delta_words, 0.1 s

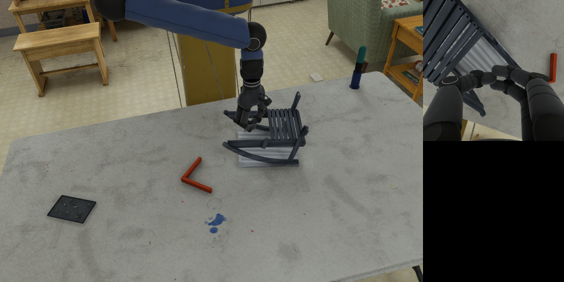R 89 876 1060, 0 100 -2, -77 -1 -64, 0, tips 0 -6 157, 15 6 159, -15 4 159. Base. Camera 1038, -5 66 75, 100 7 0

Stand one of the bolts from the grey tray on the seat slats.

R right 45 away 18 ccw 5t500501499i500498499 B500500500
